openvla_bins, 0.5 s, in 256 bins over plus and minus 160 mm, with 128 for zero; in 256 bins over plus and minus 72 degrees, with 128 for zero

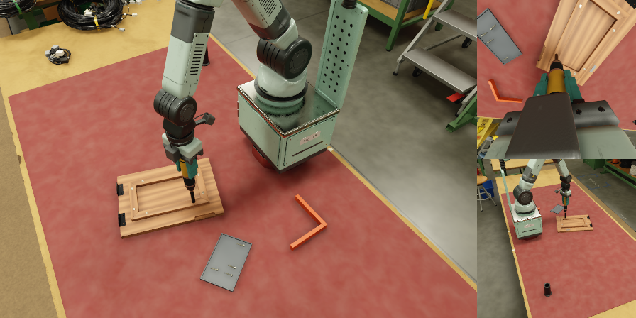R -140 28 959, 1 66 75, -79 -46 41, 32. Camera 1690, -1 -65 -76

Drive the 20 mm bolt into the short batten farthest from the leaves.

128 128 128 128 128 128 0
